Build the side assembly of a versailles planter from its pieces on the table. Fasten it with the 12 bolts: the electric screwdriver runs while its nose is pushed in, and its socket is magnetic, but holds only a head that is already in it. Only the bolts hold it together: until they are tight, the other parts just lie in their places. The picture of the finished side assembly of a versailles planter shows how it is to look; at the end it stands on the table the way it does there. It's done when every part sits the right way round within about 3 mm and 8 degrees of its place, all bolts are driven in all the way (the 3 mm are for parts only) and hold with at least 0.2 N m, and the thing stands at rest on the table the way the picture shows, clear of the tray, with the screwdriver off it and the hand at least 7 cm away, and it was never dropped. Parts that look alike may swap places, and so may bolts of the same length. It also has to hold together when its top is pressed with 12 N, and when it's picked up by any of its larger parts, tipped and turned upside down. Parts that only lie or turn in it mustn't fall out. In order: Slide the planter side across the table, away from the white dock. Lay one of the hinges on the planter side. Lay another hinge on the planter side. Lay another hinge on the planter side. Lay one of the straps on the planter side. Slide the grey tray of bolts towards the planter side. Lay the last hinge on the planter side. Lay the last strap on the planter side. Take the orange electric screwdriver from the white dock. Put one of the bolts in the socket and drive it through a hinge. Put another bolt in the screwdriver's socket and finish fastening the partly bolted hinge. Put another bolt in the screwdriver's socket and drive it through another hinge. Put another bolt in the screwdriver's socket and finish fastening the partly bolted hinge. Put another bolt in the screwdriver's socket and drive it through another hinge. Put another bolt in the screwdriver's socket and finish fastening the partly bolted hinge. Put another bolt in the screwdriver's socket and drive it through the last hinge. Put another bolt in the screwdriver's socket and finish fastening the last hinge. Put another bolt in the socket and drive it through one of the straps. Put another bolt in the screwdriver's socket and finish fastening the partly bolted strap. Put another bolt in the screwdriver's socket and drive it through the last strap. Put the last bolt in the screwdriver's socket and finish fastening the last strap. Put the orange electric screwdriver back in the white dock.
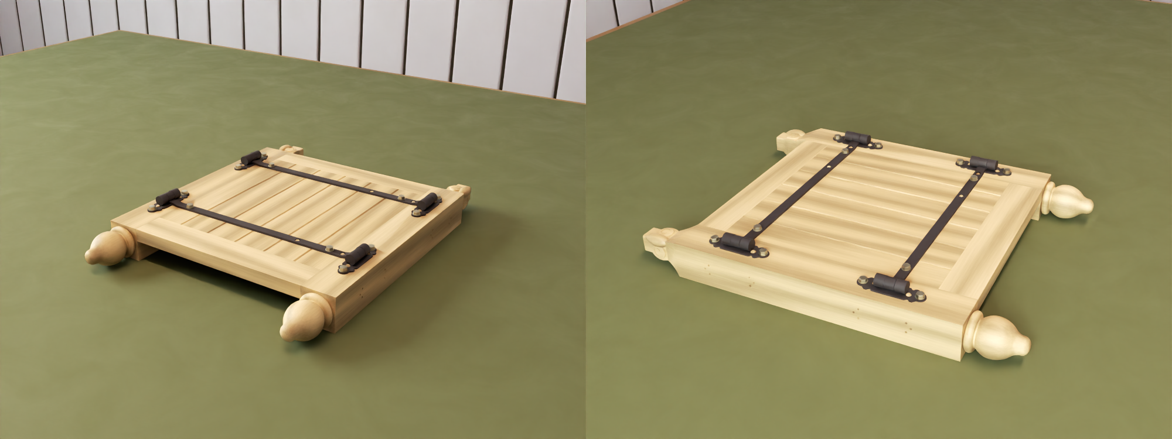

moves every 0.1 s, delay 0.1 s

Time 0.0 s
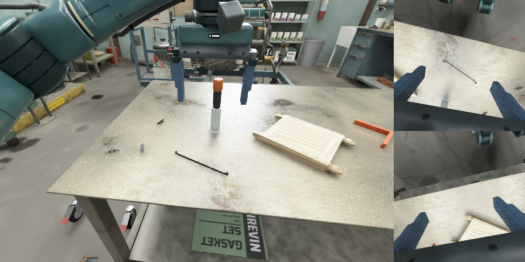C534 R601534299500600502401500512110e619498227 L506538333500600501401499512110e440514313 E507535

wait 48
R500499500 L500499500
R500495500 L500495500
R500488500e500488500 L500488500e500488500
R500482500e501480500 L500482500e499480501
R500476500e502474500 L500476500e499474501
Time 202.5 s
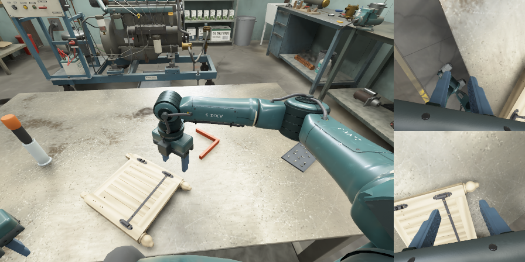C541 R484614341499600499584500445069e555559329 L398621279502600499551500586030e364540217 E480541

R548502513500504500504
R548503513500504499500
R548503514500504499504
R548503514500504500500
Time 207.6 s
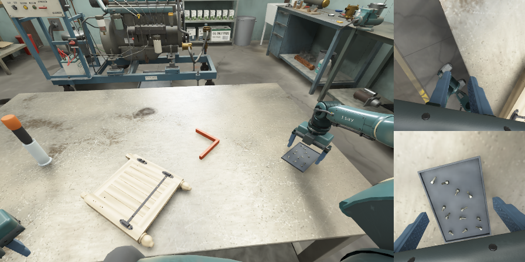C541 R608641375499600499561500421109e604558306 L398621279502600499551500586030e364540217 E480541

R500507500
hold
hold
R500500500500499500460
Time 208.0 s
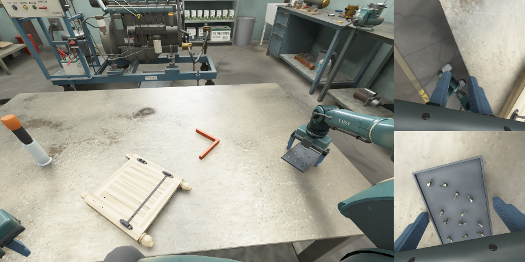C541 R608644374499600499561500421109e603559307 L398621279502600499551500586030e364540217 E480541

R500500500500499500460
R500500500500500500460
R500500500500500500460
R500500499500500500490
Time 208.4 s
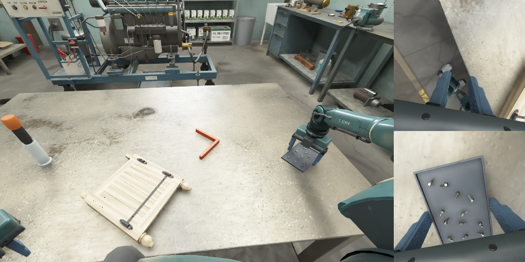C541 R608644374499600499562500421096e603559307 L398621279502600499551500586030e364540217 E480541

R500500499500500500490
R500500499500500500490
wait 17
R500499499
R499495499
R495492496
R488491492
R481492487
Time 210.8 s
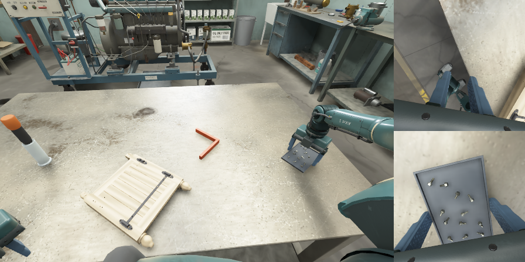C541 R607644373499600499562500421096e604558305 L397621279502600499551500586030e364540217 E480541

R476493482
R475494480
R474495480
R474497480
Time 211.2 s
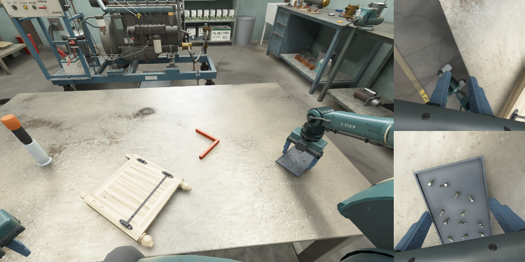C541 R598642367499600500562500421096e610555301 L398621279502600499551500586030e364540217 E480541

R473497480
R473496481
R474496481
R474497480
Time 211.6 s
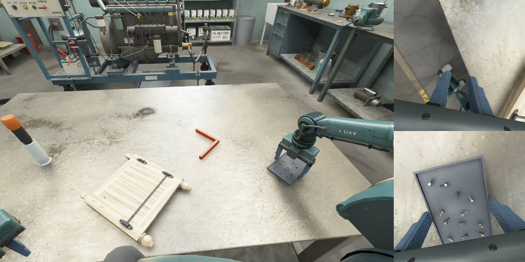C541 R587642358499600500562500421096e613553297 L398621279502600499550500586030e364540217 E480541

R474497480
R474497481
R474497481
R473497480
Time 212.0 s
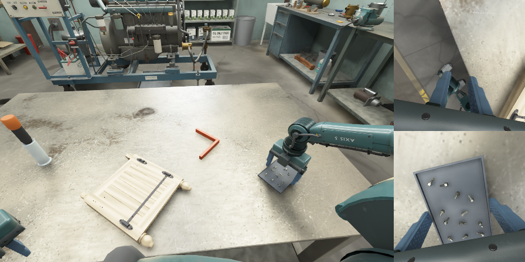C541 R576642350499600499562500421096e614552296 L398621279502600499551500586030e364540217 E480541

R473497480
R473497480
R474498480e497501504
R474498480
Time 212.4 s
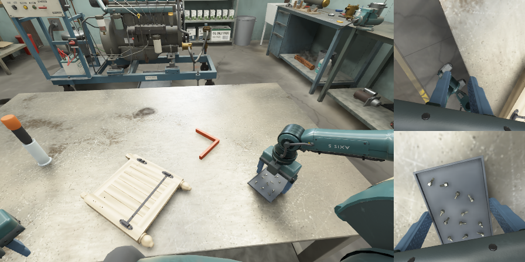C541 R564642342499600499562500421096e613553297 L398621279502600499551500586030e364540217 E480541

R474497480500500501500
R476498481
R482500486
R489502492
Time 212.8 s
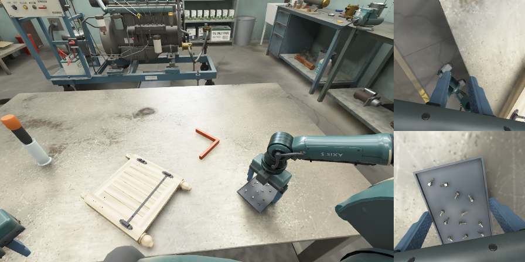C541 R554642334499600499562500421096e611555299 L398621279502600499551500586030e364540217 E480541

R495503497
R499502499
R500500500
hold
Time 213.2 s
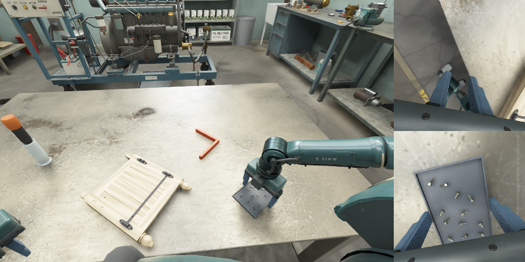C541 R551644332499600499562500421096e610557300 L398621279502600499551500586030e364540217 E480541

hold
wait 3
R500501500500500500514
hold
hold
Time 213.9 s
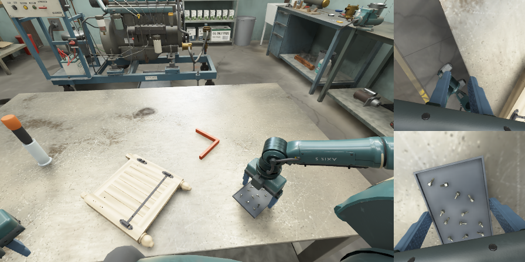C541 R551644332499600499562500421102e610557300 L398621279502600499551500586030e364540217 E480541

hold
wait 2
R500500499
R500495499
R500487500
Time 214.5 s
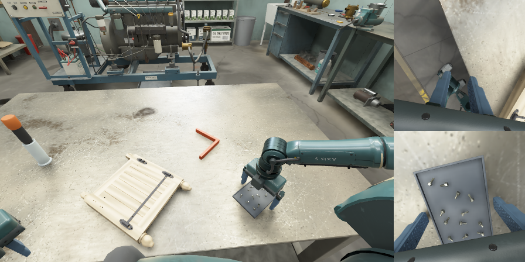C541 R551644332499600499562500421110e610557300 L398621279502600499551500586030e364540217 E480541

R502477502502500498500
R504471503503500496500
R505468504504500495500
R506470504505500494500
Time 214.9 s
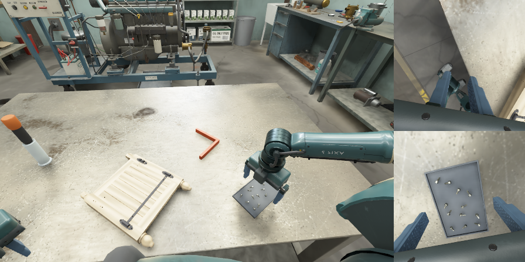C541 R552636332502600502562500421110e612554299 L398621279502600499551500586030e364540217 E480541

R505476504504500494500
R503484503503500496500
R501493502
hold
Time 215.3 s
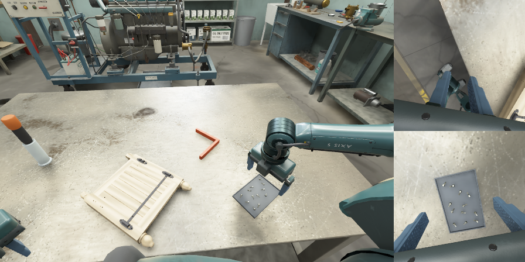C541 R554625334509599508562500421110e613551298 L398621279502600499551500586030e364540217 E480541

R500500500
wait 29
R500499500500500499473
R500495500
R500491500500500500460
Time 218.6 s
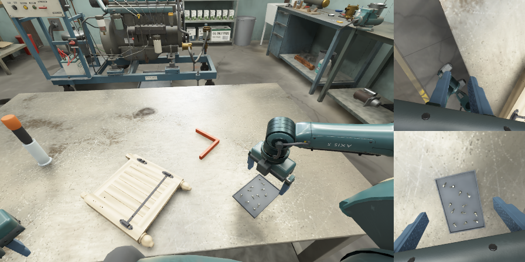C541 R554625334510599508562500421105e613551298 L398621279502600499551500586030e364540217 E480541

R500490500500500500460
R500491500
hold
hold
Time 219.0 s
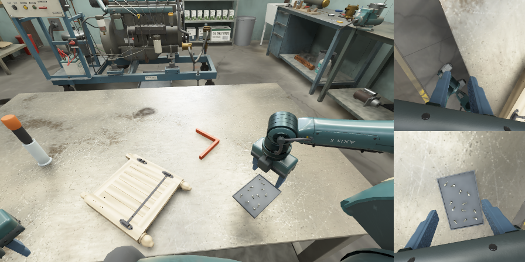C541 R554621334510599508562500421069e613550298 L398621279502600499551500586030e364540217 E480541

hold
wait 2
B500501499
B500504496
B500508491
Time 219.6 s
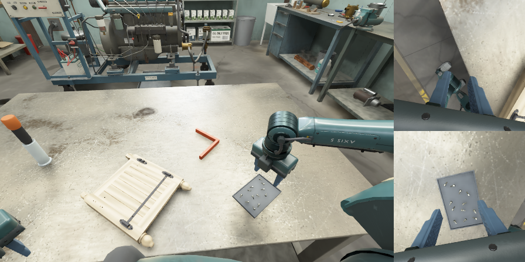C541 R554621334510599508562500421060e613550298 L398621279502600499551500586030e365540217 E480541

B500513486
B500518482
B501522477
B501525473
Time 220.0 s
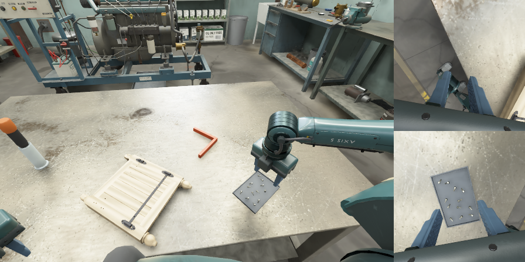C541 R554621334510599508562500421060e614550299 L398621279502600499551500586030e365540216 E480541

B501528470
B501531467
B501533465
B501536462
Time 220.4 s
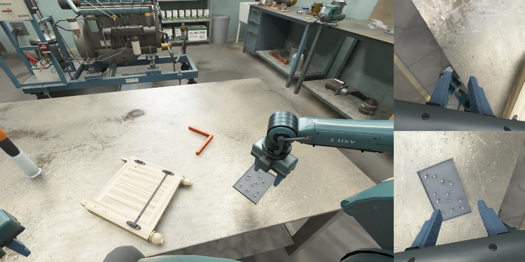C541 R554621334510599508562500421060e614550300 L398621279502600499551500586030e366540216 E480541

B502537460
B502538459
B502538459
B501538460
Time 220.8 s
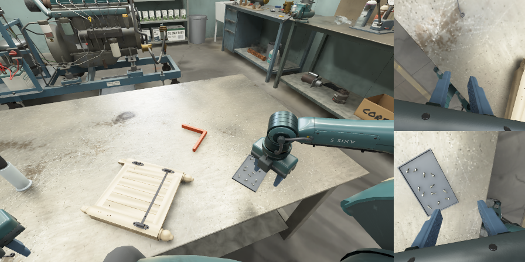C541 R554621334510599508562500421060e613550298 L398621279502600499551500586030e364540217 E480541

B501538460
B501537461
B502535463
B502532465
